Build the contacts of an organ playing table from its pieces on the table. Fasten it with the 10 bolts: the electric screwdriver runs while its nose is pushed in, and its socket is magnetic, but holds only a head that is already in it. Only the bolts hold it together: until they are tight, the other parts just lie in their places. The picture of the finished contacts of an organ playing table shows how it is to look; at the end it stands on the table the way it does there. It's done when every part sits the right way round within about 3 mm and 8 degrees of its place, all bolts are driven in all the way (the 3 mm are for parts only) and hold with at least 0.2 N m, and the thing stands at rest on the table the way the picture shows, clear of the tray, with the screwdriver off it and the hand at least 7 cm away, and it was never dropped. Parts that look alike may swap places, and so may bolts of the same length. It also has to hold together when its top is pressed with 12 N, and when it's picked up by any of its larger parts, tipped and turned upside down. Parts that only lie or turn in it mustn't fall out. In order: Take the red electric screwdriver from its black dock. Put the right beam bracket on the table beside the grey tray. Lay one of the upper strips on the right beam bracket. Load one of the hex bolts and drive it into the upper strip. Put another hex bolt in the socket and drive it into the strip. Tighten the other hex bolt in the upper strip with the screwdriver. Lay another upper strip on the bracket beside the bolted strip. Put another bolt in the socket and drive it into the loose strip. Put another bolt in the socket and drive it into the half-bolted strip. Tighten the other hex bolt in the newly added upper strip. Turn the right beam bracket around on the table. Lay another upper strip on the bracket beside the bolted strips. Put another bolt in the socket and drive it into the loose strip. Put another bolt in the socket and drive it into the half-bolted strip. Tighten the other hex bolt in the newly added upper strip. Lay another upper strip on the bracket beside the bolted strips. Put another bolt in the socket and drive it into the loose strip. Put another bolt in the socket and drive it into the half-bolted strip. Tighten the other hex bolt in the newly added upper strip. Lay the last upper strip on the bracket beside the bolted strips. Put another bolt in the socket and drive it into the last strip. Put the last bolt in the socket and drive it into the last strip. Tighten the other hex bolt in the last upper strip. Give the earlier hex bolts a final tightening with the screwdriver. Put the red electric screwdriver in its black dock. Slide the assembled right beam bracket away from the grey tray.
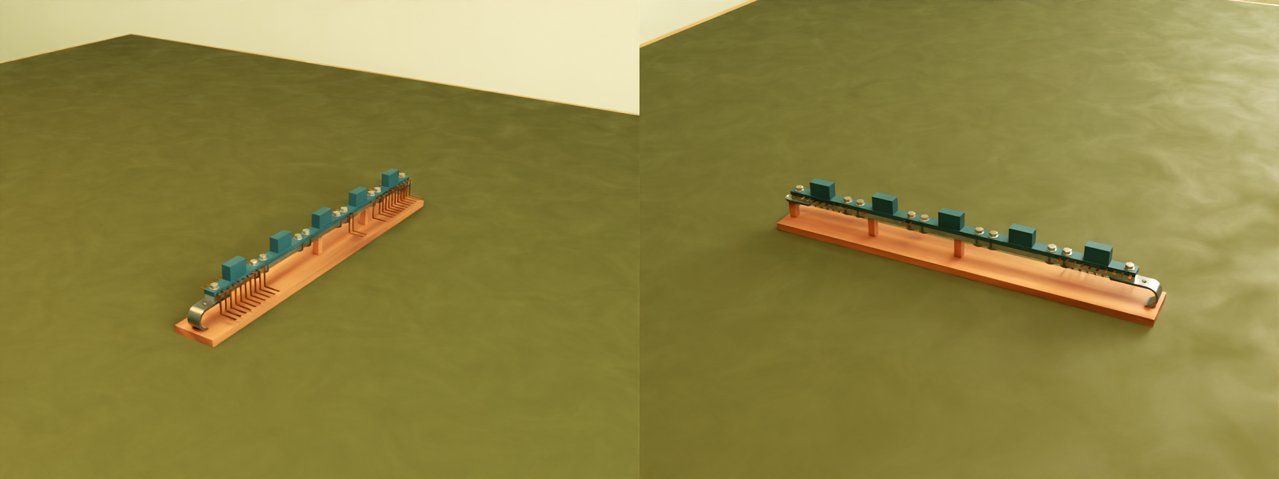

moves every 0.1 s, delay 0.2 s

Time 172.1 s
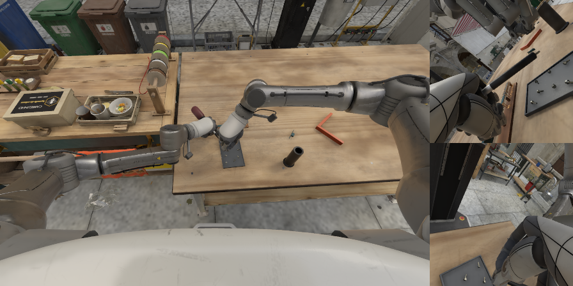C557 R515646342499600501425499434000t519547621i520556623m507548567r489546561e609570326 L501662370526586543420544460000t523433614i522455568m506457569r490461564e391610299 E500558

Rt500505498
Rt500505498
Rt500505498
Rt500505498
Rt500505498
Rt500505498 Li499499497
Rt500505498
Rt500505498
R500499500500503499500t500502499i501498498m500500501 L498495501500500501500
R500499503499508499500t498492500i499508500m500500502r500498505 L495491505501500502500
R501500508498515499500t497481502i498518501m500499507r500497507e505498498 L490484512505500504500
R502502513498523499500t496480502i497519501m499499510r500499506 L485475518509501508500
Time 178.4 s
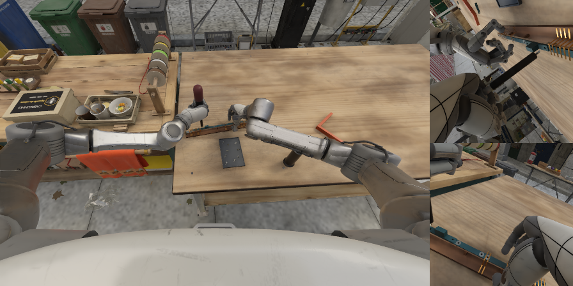C557 R520664385476597495476499597021t515525622i517577624m507547580r489543571e606608305 L481634394486508599401490487000t523433614i522455568m506457569r489460564e389592312 E500558

Lr500493492
hold
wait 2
Li500499496
hold
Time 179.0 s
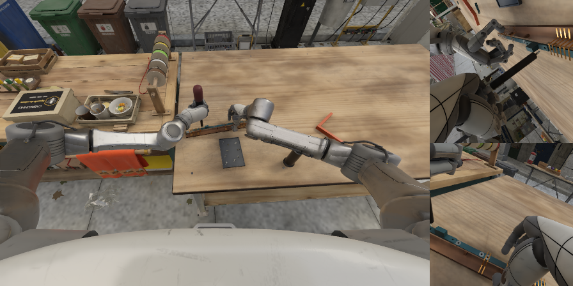C557 R520664385476597495476499597021t515525622i517577624m507547580r489543571e606608305 L481634394486508599401490487000t523433614i522455568m506457569r490461564e389592312 E500558

hold
Lm500491497
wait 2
Lr499493493
Lm500492496
hold
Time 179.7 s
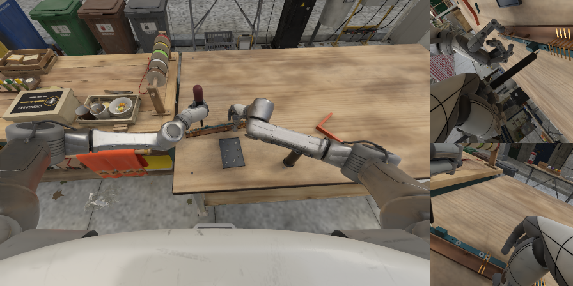C557 R520664385476597495476499597021t515525622i517577624m507547580r489543571e606608305 L481634394486508599401490487000t523433614i522455568m506457570r490461564e389592312 E500558

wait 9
Lr499492494
hold
hold
hold
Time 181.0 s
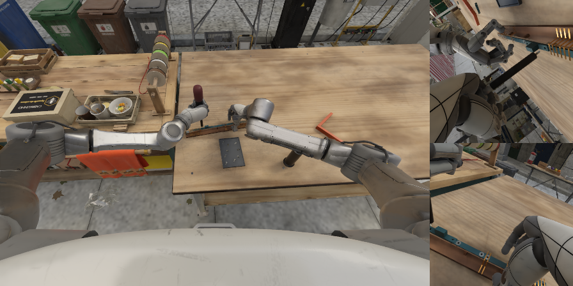C557 R520664385476597495476499597021t515525622i517577624m507547580r489543571e606608305 L481634394486508599401490487000t523433614i522455568m506457569r489460564e389592312 E500558

Lm499492495
Lr499493493
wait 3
Lm500492496
Li500498497
hold
hold
Lr500493492
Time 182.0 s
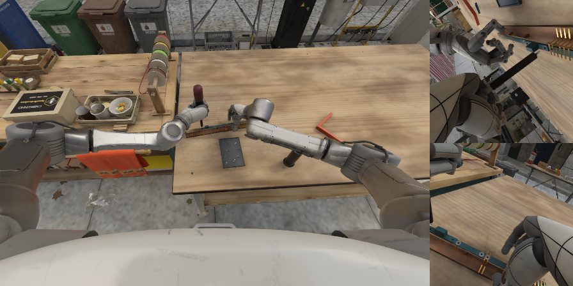C557 R520664385476597495476499597021t515525622i517577624m507547580r489543571e606608305 L481634394486508599401490487000t523433614i522455568m505457569r489460564e389592312 E500558

hold
hold
Lm501492496
hold
hold
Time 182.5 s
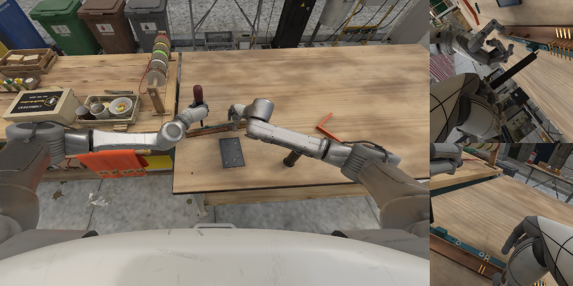C557 R520664385476597495476499597021t515525622i517577624m507547580r489543571e606608305 L481634394486508599401490487000t523433614i522455568m506457569r490461564e389592312 E500558

hold
hold
Li500499496m499492496
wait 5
Lr499493493
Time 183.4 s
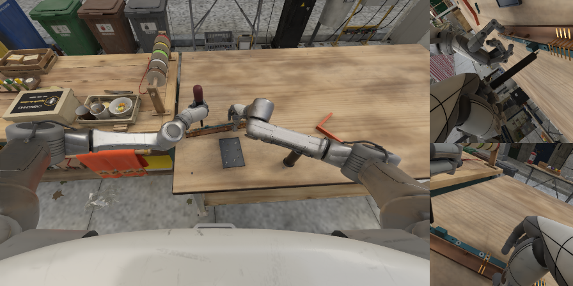C557 R520664385476597495476499597021t515525622i517577624m507547580r489543571e606608305 L481634394486508599401490487000t523433614i522455568m506457569r490461564e389592312 E500558

hold
L499500498499499500500e502498503
L499501498
L500501499
L500501499
L500501498
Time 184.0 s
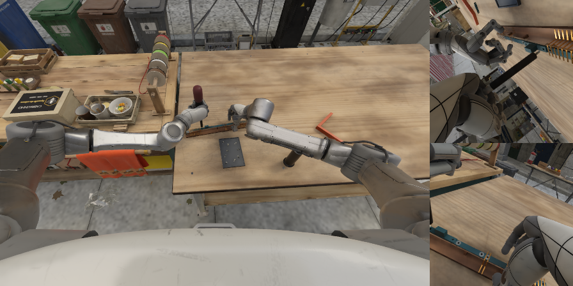C557 R520664385476597495476499597021t515525622i517577624m507547580r489543571e606608305 L481635394485508599402490486000t523433614i522455568m506457569r489461564e389592313 E500558

L500501498
hold
hold
Lm500492496
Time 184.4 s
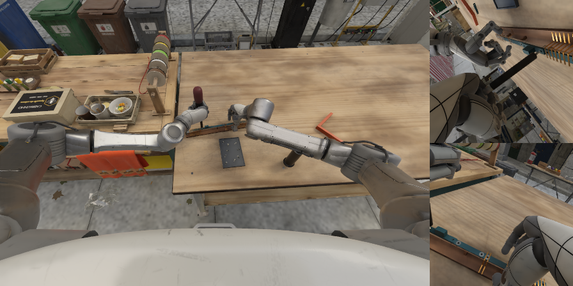C557 R520664385476597495476499597021t515525622i517577624m507547580r489543571e606608305 L481636394485508599402490486000t523433614i522455568m506457569r489461564e389593312 E500558

hold
hold
Li499499497
Lr499492494
hold
hold
hold
Lr499493493
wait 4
Li500499497
hold
hold
Lr500493492
hold
hold
